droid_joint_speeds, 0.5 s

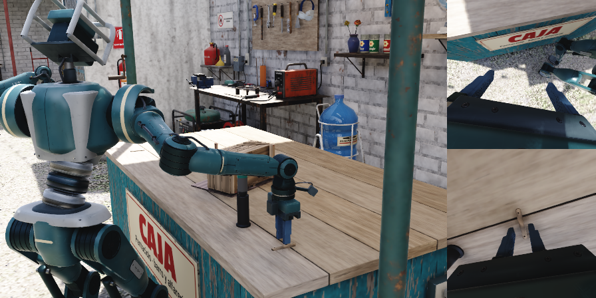R joints 105 140 -112 89 -101 78 2, 20 -671 34, 0 1 -100, -76 -65 -1, 28. L joints 95 81 -77 113 -70 90 -35, 392 323 273, 12 -33 -94, -94 -34 0, 109. Torso joints 356. Base. Camera -1184 -928 599, 91 33 -24, 33 -94 -3

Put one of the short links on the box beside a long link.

[-0.05, -0.06, -0.15, -0.07, 0.07, -0.18, 0.00, 0.74, 0.00, 0.00, 0.00, 0.00, 0.00, 0.00, 0.00, 0.01, -0.001, 0.000, 0.000, 0.000]
